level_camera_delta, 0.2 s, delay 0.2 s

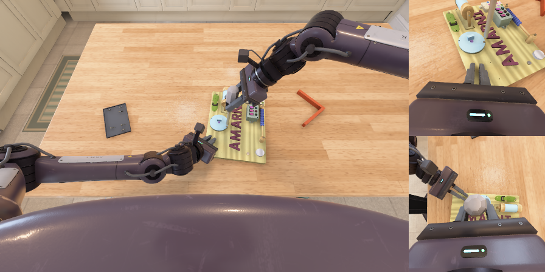R 80 467 369, -58 82 0, 0 0 100, 34. L 25 613 308, 44 64 63, 82 0 -57, 9. Base. Head 0 62. Camera 642, 0 88 47, 100 0 0

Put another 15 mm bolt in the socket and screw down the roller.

R500496500500500500466 L500503500499500501501 B500500500 E500499
